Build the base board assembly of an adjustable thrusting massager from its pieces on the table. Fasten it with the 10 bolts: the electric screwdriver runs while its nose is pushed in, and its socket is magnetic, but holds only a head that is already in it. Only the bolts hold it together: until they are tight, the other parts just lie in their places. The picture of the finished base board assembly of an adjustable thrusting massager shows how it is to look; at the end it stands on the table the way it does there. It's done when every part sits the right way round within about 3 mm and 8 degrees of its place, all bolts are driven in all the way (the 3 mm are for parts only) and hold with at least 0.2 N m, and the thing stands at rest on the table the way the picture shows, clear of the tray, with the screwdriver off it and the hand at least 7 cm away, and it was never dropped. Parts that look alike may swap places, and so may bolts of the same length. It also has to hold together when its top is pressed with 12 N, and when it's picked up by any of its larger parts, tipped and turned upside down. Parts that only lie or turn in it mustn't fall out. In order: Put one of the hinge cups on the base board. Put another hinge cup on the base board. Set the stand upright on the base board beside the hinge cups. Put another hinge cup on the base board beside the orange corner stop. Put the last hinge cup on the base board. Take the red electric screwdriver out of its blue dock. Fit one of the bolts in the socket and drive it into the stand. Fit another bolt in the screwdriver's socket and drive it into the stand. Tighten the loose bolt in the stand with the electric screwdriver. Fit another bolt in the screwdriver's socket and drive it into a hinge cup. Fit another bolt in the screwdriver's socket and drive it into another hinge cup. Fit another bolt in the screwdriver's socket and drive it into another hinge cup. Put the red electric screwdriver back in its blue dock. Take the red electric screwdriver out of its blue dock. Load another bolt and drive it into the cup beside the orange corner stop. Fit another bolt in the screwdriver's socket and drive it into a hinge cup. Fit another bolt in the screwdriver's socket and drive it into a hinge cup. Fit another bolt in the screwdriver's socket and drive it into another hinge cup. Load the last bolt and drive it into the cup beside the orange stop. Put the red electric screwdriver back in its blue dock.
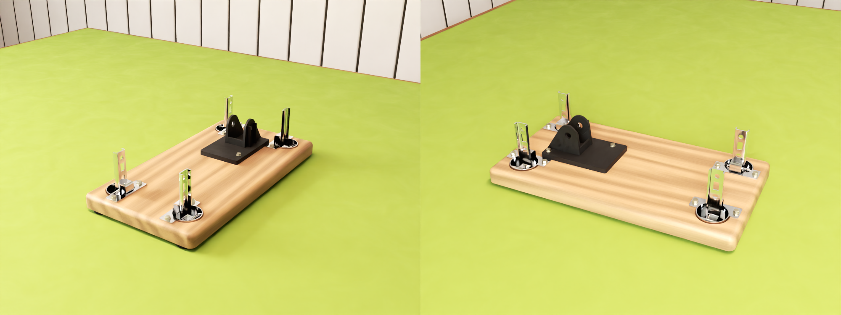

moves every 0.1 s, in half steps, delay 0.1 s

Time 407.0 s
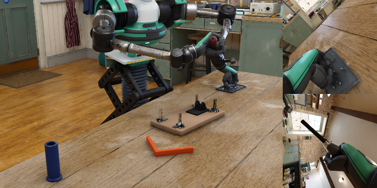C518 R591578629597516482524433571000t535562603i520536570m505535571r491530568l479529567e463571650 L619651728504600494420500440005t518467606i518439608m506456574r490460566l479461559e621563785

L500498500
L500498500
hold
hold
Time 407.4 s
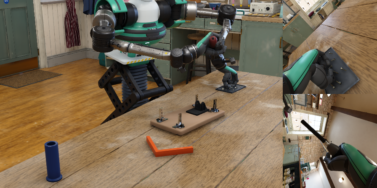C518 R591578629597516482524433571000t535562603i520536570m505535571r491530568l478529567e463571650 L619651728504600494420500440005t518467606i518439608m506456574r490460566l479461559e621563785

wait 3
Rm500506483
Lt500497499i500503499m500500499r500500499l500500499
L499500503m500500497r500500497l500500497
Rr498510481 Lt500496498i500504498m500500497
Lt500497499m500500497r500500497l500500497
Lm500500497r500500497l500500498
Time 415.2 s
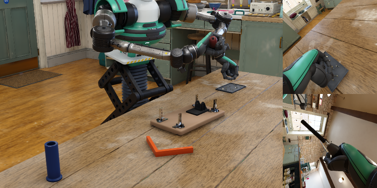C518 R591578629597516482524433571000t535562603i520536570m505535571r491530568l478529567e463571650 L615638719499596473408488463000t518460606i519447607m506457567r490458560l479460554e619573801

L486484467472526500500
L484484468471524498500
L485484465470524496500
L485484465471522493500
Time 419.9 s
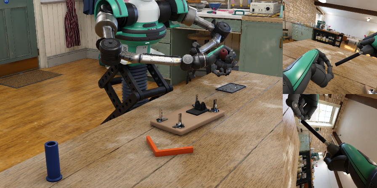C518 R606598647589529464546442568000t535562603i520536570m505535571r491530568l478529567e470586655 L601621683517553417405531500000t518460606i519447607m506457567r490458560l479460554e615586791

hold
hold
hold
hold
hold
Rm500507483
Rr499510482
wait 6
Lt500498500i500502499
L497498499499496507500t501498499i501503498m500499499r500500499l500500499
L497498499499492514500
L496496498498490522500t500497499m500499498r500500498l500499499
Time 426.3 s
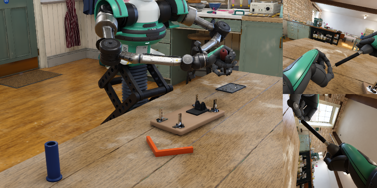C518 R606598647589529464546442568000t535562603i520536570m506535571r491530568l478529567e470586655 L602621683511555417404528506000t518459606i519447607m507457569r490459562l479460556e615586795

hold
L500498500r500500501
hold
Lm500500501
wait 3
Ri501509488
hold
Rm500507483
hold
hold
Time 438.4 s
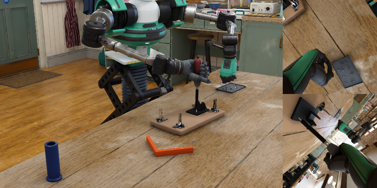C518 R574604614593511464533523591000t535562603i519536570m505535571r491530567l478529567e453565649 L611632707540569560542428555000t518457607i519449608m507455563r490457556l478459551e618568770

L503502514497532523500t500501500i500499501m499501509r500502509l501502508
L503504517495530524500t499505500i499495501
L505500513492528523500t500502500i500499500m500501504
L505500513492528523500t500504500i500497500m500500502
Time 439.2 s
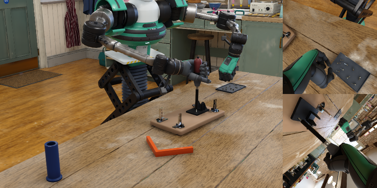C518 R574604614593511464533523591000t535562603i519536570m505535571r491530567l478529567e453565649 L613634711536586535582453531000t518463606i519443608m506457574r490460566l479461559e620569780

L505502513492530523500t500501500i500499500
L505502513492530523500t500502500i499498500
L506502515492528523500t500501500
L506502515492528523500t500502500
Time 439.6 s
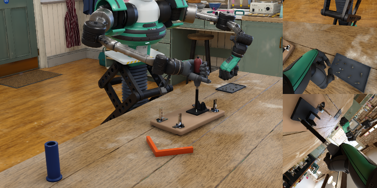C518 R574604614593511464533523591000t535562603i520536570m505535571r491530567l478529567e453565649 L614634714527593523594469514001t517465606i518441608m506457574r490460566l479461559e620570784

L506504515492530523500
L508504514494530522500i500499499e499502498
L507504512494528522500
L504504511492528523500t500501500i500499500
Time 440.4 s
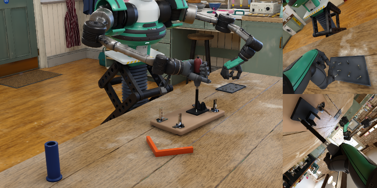C518 R574604614593511464533523591000t535562603i520536570m505535571r491530567l478529567e453565649 L616638718503600507597498477004t517467606i518440608m506457574r490460566l479461559e619573784

hold
hold
hold
hold
hold
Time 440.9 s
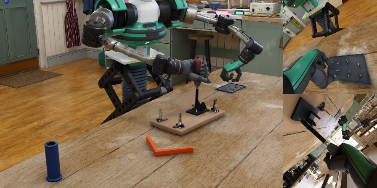C518 R574604614593511464533523591000t535562603i520536570m505535571r491530567l478529567e453565649 L616640718502600507597500476004t517467606i518440608m506457574r490460566l479461559e619575782

L501500502498500501500
hold
hold
hold
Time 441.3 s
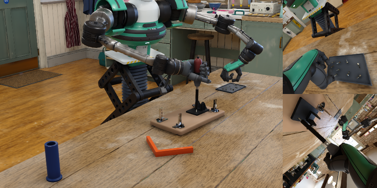C518 R574604614593511464533523591000t535562603i520536570m505535571r491530567l478529567e453565649 L616640718502600507597500475004t517467606i518440608m506457574r490460566l479461559e619575783

Rl499509478
hold
hold
Rl500509478
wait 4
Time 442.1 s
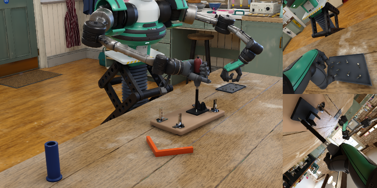C518 R574604614593511464533523591000t535562603i520536570m505535571r491530567l478529567e453565649 L616640718502600507597500476004t517467606i518440608m506457574r490460566l479461559e619575783

hold
hold
hold
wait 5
Rl501509478
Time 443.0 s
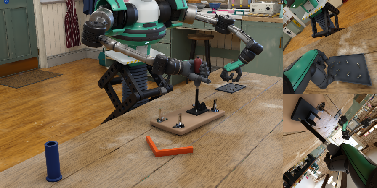C518 R574604614593511464533523591000t535562603i520536570m505535571r491530567l478529567e453565649 L616640718502600507597500476004t517467606i518440608m506457574r490460566l479461559e619575783

hold
hold
hold
hold
Rl500509478
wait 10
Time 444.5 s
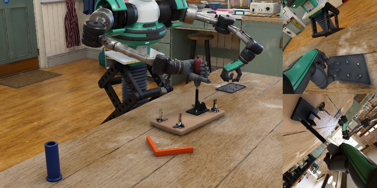C518 R574604614593511464533523591000t535562603i520536570m505535571r491530567l479529567e453565649 L616640718502600507597500476004t517467606i518440608m506457574r490460566l479461559e619575783

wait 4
Rl499509478
hold
hold
Rl500509478
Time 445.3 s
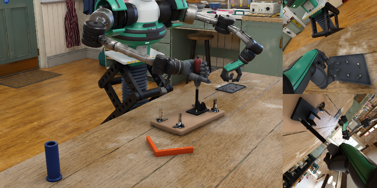C518 R574604614593511464533523591000t535562603i520536570m505535571r491530567l478529567e453565649 L616640718502600507597500476004t517467606i518440608m506457574r490460566l479461559e619575783

hold
hold
hold
hold
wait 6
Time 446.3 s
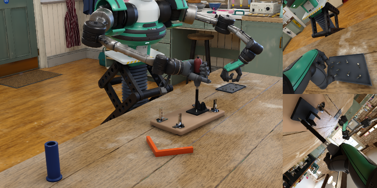C518 R574604614593511464533523591000t535562603i520536570m505535571r491530567l478529567e453565649 L616640718502600507597500476004t517467606i518440608m506457574r490460566l479461559e619575783

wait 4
Ri501508487
hold
hold
Rl501510478
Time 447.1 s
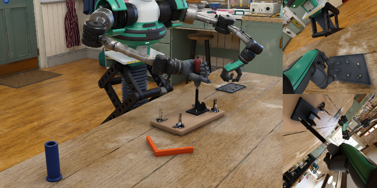C518 R574604614593511464533523591000t535562603i520536570m505535571r491530567l478529567e453565649 L616640718502600507597500476004t517467606i518440608m506457574r490460566l479461559e619575783

hold
R506500503
R516500505
R516500505
R508500502i500509488l500509478
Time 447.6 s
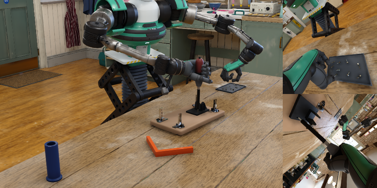C518 R576604614593511464533523591000t535562603i520536570m505535571r491530567l479529567e455565649 L616640718502600507597500476004t517467606i518440608m506457574r490460566l479461559e619575783

hold
R498498501
hold
Rl500509478
hold
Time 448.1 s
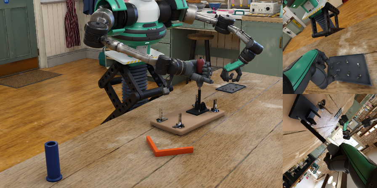C518 R576605614593511464533523591000t535562603i520536570m505535571r491530567l479529567e455566649 L616640718502600507597500476004t517467606i518440608m506457574r490460566l479461559e619575783

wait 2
R498500501l499509478
R498502501
R500502500
R501502502i501509488
R501502502l500509478
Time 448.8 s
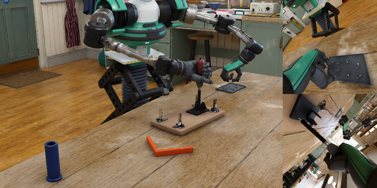C518 R576605614593511464533523591000t535562603i520536570m505535571r491530567l478529567e455566649 L616640718502600507597500476004t517467606i518440608m506457574r490460566l479461559e619575783

R498498501
hold
R500498500
hold
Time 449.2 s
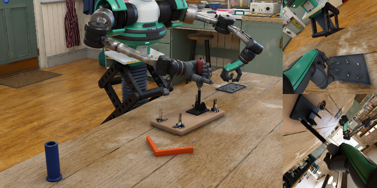C518 R576605614593511464533523591000t535562603i520536570m505535571r491530567l478529567e456566649 L616640718502600507597500476004t517467606i518440608m506457574r490460566l479461559e619575783

hold
hold
hold
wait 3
R498496497
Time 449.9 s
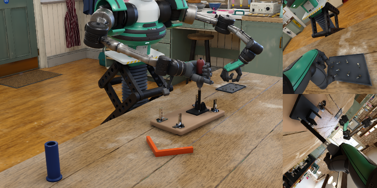C518 R576605614593511464533523591000t535562603i520536570m505535571r491530567l478529567e456566649 L616640718502600507597500476004t517467606i518440608m506457574r490460566l479461559e619575783

R497496495
Rl501510478
hold
R500500500
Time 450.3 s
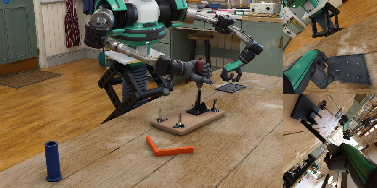C518 R576605614593511464533523591000t535562603i520536570m505535571r491530567l479529567e456566649 L616640718502600507597500476004t517467606i518440608m506457574r490460566l479461559e619575783

R500502500
R500504500l500509478
R498506501
hold
Rl500509478
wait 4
R498502501
R498500501
R497498499
hold
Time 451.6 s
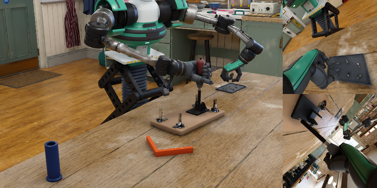C518 R576605614593511464533524591000t535562603i520536570m505535571r491530567l479529567e456566649 L616640718502600507597500476004t517467606i518440608m506457574r490460566l479461559e619575783

hold
hold
R498500501m500507483l499509478
R498504501
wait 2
Rl500509478
hold
R498504501
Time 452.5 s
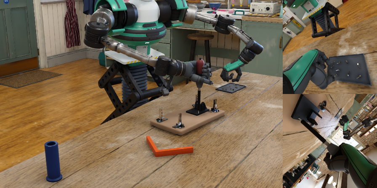C518 R576605614593511464533523591000t535562603i520536570m505535571r491530567l478529567e456566649 L616640718502600507597500476004t517467606i518440608m506457574r490460566l479461559e619575783

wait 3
R498500501
R498498501
hold
hold
R500500500l501510478
R500502500
R500506500
R500508500
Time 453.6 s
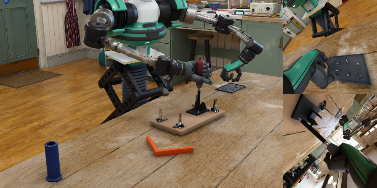C518 R576605614593511464533523591000t535562603i520536570m506535571r491530567l479529567e456566649 L616640718502600507597500476004t517467606i518440608m506457574r490460566l479461559e619575783

Rl500509478
R498506501
hold
hold
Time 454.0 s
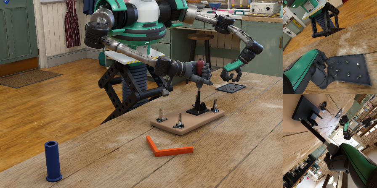C518 R576607614592512464533523592000t535562603i520536570m506535571r491530567l479529567e456567649 L616640718502600507597500476004t517467606i518440608m506457574r490460566l479461559e619575783

hold
hold
R501498502
R503498501
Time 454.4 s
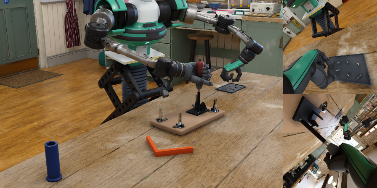C518 R576607614593511464533523591000t535562603i520536570m506535571r491530567l479529567e456567649 L616640718502600507597500476004t517467606i518440608m506457574r490460566l479461559e619575783

R503500501l499509478
hold
R501502502
R501502502
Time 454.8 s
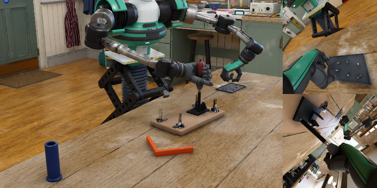C518 R576607614593511464533523591000t535562603i520536570m506535571r491530567l478529567e456567649 L616640718502600507597500476004t517467606i518440608m506457574r490460566l479461559e619575783

R501504502
R500506500
Rl500509478
hold
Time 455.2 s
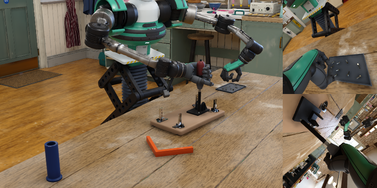C518 R576607614593511464533524591000t535562603i520536570m505535571r491530567l478529567e457567649 L616640718502600507597500476004t517467606i518440608m506457574r490460566l479461559e619575783

hold
hold
hold
R500500500
R499492498
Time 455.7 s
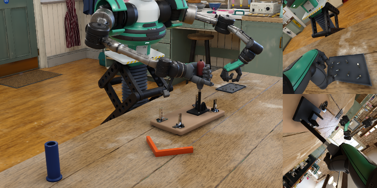C518 R576607614593511464533523591000t535562603i520536570m505535571r491530567l478529567e457567649 L616640718502600507597500476004t517467606i518440608m506457574r490460566l479461559e619575783

R499490498
hold
hold
hold
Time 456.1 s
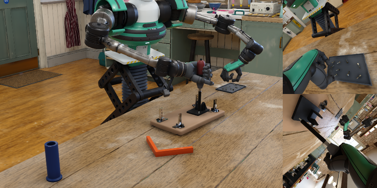C518 R576606613593511464533523591000t535562603i520536570m506535571r491530567l478529567e456567649 L616640718502600507597500476004t517467606i518440608m506457574r490460566l479461559e619575783

Rl501510478
hold
hold
hold
Rl500509478
hold
hold
hold
hold
hold
Rl499509478
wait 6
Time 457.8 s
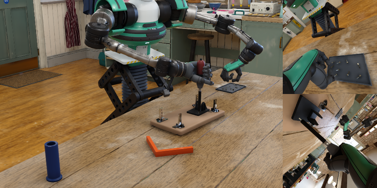C518 R576606613593511464533523591000t535562603i520536570m506535571r491530567l478529567e456567649 L616640718502600507597500476004t517467606i518440608m506457574r490460566l479461559e619575783

Rl500509478
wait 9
R500496500
R502496499
R502494499
R499490498
hold
